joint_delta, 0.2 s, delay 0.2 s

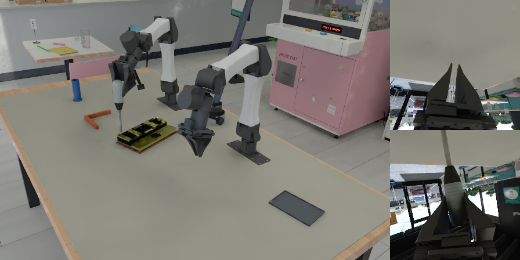R joints 34 4 96 19 90 0, 459 -31 223, 72 49 -50, -56 83 0, 37. L joints -11 -2 106 55 92 -3, 361 370 125, 35 11 -93, -16 99 6, 13. Camera 965 1171 723, -52 -72 -45, -82 58 3

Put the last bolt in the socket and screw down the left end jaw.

R500500500503500500490 L500500500500500500499
